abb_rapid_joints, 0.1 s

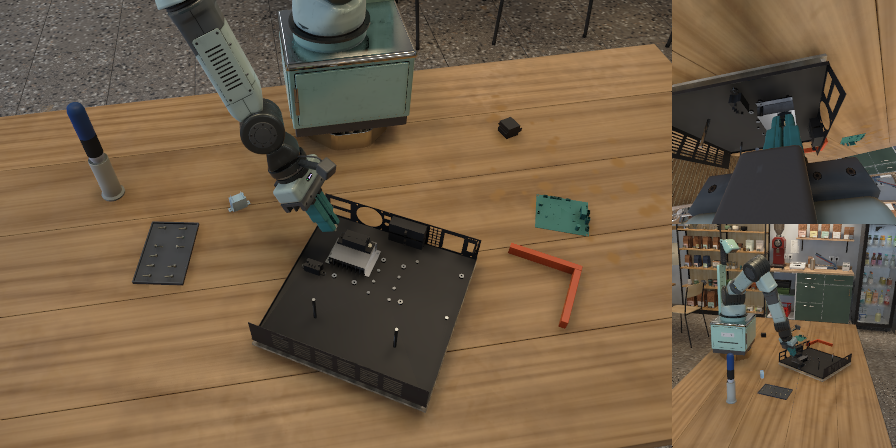R joints 55 54 33 130 51 4 36, 367 -91 83, 25 42 -87, -85 53 1, 6. Camera 1050 -164 892, -64 8 -76, 15 99 -2
MoveAbsJ [55.3,54.2,32.6,129.8,51.3,4.1,36.3], vmax, fine, tool0;
g_MoveTo 6.1;

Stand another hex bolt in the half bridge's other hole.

MoveAbsJ [55.8,55.2,33.0,129.7,51.3,3.7,36.0], vmax, fine, tool0;
g_MoveTo 3.7;
